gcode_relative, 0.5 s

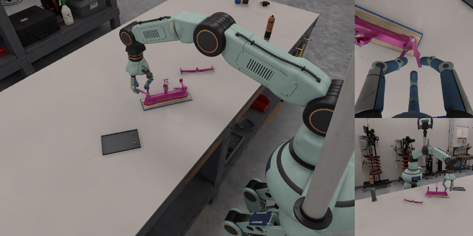R 664 38 87, 0 0 -100, 69 72 0, 32, tips 0 -24 147, 21 12 147, -20 12 146. Base. Camera -14 649 836, 42 -54 -73, -79 -61 -1

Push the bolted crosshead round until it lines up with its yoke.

G91 G1 X0.0 Y0.0 Z0.0 A0.0 B0.0 C0.0 S16.6
